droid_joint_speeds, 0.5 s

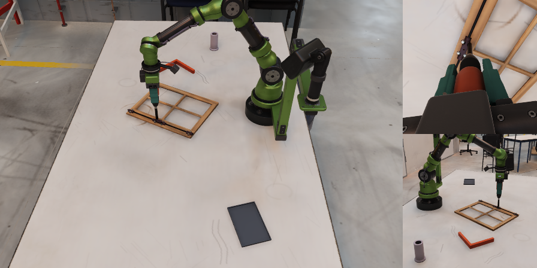R joints -1 28 10 92 -25 71 -14, 449 71 134, 1 0 -100, 13 -99 0, 37. Camera 219 1229 1043, 3 -72 -69, -100 -4 -1

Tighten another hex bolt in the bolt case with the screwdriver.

[0.10, 0.01, 0.13, 0.00, -0.07, 0.01, -0.67, 1.00]
